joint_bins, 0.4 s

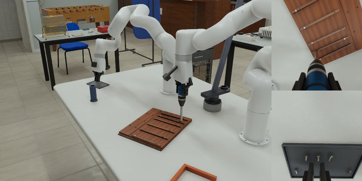R joints -14 34 -42 113 52 48 72, 415 -735 45, 23 8 -97, -34 94 0, 10. L joints 29 -25 21 144 10 60 43, 274 62 202, 0 0 -100, 0 -100 0, 37. Camera 1018 978 688, -44 -81 -39, -88 48 -3

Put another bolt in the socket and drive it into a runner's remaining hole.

128 128 128 128 128 128 128 29 128 129 128 129 128 126 128 79
